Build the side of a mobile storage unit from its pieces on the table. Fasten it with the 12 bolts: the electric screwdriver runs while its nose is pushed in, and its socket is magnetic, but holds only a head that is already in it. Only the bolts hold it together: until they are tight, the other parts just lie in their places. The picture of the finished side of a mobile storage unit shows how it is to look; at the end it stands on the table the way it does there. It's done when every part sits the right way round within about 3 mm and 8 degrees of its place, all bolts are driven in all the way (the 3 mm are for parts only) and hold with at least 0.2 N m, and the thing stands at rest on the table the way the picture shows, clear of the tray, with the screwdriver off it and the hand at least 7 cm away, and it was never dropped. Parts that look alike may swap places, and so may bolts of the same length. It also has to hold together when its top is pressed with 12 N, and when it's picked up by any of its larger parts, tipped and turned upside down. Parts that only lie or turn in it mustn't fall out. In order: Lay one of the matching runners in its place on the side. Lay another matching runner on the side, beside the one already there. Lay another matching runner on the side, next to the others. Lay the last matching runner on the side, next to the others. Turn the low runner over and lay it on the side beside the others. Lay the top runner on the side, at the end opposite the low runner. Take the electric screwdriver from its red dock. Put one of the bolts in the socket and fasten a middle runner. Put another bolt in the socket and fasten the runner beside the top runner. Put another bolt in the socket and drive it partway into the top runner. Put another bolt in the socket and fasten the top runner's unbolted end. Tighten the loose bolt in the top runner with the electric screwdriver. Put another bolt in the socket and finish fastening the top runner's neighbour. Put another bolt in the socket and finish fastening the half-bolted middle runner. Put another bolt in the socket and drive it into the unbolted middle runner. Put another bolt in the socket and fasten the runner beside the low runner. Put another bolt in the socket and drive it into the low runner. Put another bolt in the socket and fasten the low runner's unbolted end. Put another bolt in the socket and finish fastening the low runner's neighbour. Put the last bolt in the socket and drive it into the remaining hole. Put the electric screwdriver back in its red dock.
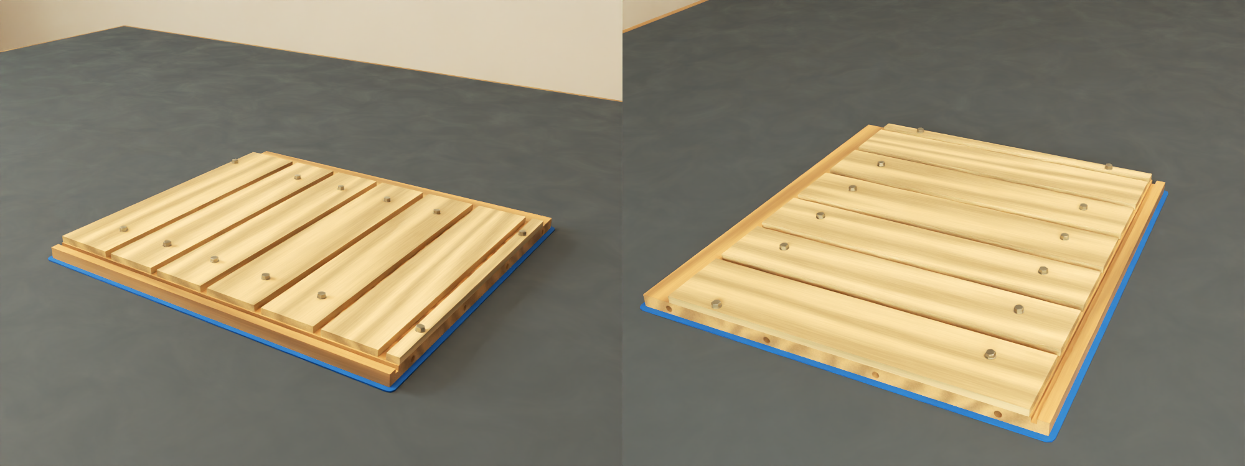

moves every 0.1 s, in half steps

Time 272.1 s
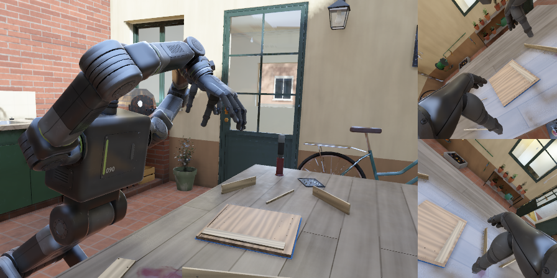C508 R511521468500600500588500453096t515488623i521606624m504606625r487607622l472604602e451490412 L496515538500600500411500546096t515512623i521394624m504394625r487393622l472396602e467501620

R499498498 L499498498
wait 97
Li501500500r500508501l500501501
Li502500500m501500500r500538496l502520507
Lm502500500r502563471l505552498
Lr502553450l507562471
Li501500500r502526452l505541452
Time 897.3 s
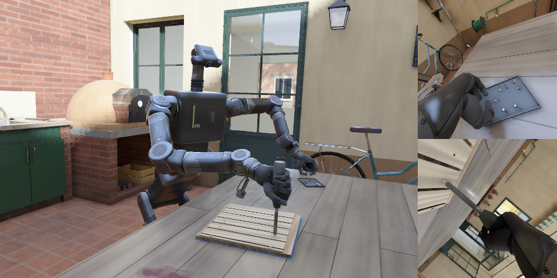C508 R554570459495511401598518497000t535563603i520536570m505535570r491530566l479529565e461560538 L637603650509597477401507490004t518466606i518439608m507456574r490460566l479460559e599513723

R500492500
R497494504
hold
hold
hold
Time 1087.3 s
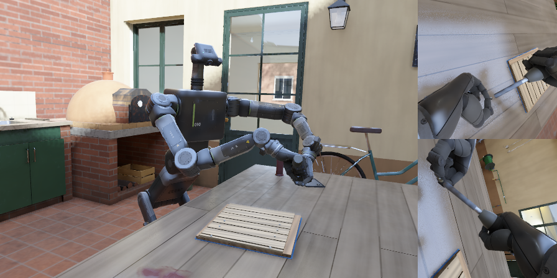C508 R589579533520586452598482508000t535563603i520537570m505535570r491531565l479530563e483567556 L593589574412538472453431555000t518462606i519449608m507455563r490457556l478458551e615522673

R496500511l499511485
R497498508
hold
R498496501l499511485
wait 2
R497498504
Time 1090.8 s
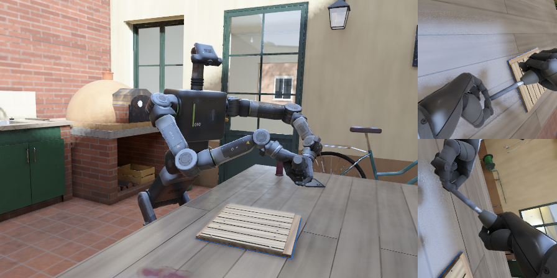C508 R590581536520586452598482508000t535563603i520537570m506535570r491531565l479529563e483569557 L593589574412538472453431555000t518462606i520450608m507455563r490457556l478458551e615522673

hold
hold
Rm500507487
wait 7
Lt501490494i501509495
R497494499 Lt500496498i500503498
R496492497 Lt500501500i500499500
R497490493 Lt500501500
R495488489 Lt500502500i500498501
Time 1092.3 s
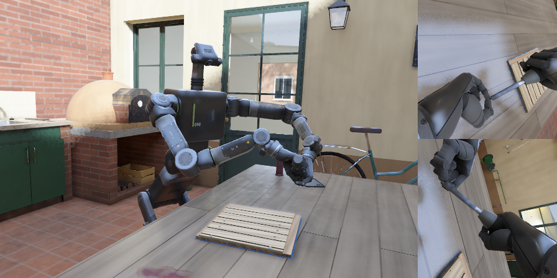C508 R590580535520585452598482508000t535563603i520537570m506535569r491531565l479529563e483568557 L593589574412538472453431555000t518463606i520449608m507455563r490457556l478458551e615522673

R493486486 Lt500503500i500497501
R490484480 L497500504t500502500i500496500m500500502r500501501l500501501
R483478466490502503500 L505508524501498497500t500507500i499491499m500501506r500501502l500502504
R474472450478502506500 L518514551501498493500t499511500i498486499r500501505l500501503
R465470441461504512500 L536514574502498486500t498515501i497483500m500500506r500501504l501501505
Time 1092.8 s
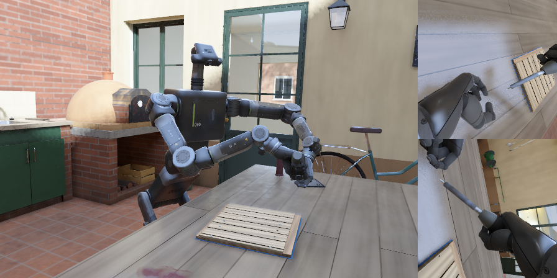C508 R585575525516580443599486509000t535563603i520537570m506535569r491531565l479529563e481566553 L596591581414541471450432554011t517473606i518436608m507456568r490459559l478460554e614522678

R460474437450508516500 L545510583504496480500t497516504i497483500m499500506r500501507l501501504
R459474433443508515500 L549508587505494478500t498514507i498486503l501501504
R455476431441508515500 L550508589505496478500t499507503i498492502m500500503r500501504l500500502e487480573
R453474427440508518500 L551508591505496478500t500502499l500500502
R453472427440508518500e470484475 L553506590505496478500l500500501
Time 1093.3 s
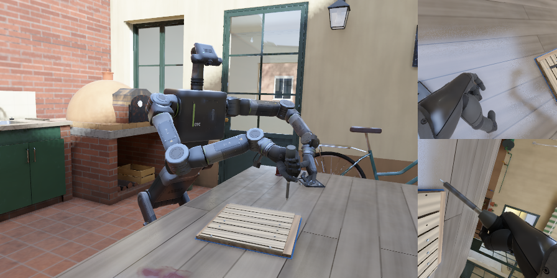C508 R574568505502541409600505504000t535563603i520537570m506535569r491531565l479529563e475563547 L610595604425558469435442549034t515487610i515420610m506456574r490460566l479461559e612518697

R461478432441508515500 L554508589507496477500
R467488441445508515500 L553506586506496475500
R478504464465504510500 L552506584506494471500
R485514483 L550504585508492461500
R492512497 L545506583509490455500
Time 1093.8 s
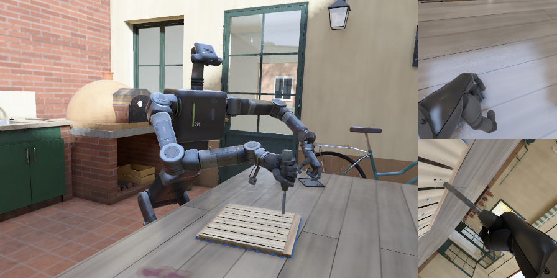C508 R568566494495509401599515497000t535563603i520537570m506535569r491531565l479529563e469562544 L624598624443576469420457542034t515487609i515420610m506456574r490460566l479461560e604517716

L540506578509490454500
L535508567510490451500
L528506553510490451500
L517504539510490451500
L510502531510488451500e484508517
